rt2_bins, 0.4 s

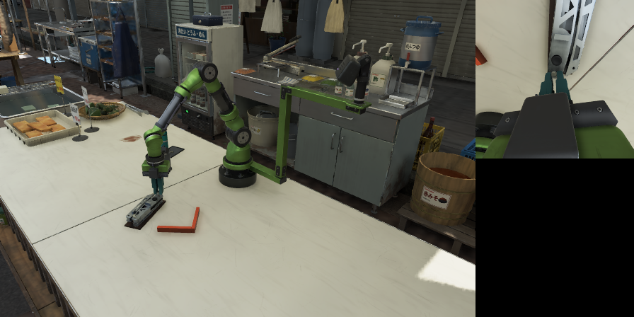R 363 -67 62, 0 -1 -100, 69 -73 0, 11. Camera 954 982 785, -62 -64 -45, -72 69 1

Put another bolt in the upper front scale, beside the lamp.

0 128 125 125 130 125 128 255
